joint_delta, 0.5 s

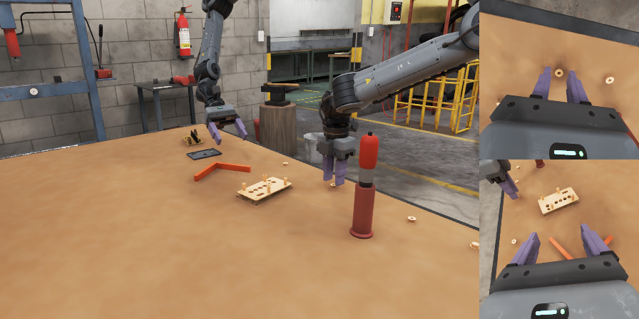R joints 43 55 -106 86 -8 28 -152, 330 -186 113, 5 82 -57, 100 -6 0, 80. L joints 11 32 -76 97 -41 -62 117, 167 99 28, 0 0 -100, -3 100 0, 32. Torso joints 615. Base. Camera 819 714 400, -47 -82 -33, -86 51 -4

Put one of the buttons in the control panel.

L507495482474533517479500 B500500500
